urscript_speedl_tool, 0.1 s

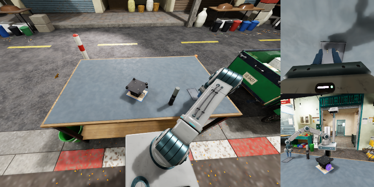R 582 718 546, -1 100 3, -97 0 -24, 31. Base. Camera 756, 0 78 62, 100 0 0

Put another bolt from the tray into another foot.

speedl(in_tool([0.005, 0.002, 0.026, -0.01, 0.02, -0.03]), a=5)
rq_move(216)
set_base([0.000, 0.000, 0.00])
